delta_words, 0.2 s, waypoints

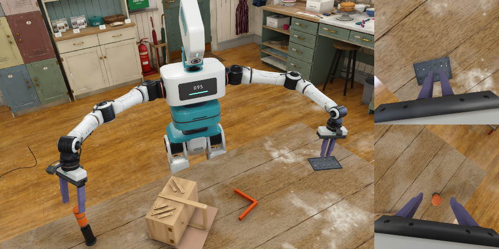R -513 847 781, -14 97 -22, -83 0 56, 89. L 649 1025 1194, -6 100 -2, -100 -6 1, 19. Base. Camera 1854, -4 55 84, 100 8 0

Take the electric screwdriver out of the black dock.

R right 1 tipaway 0 open 2 L right 16 down 23 away 2 tipaway 1 tipright 3 open 3 B500500500
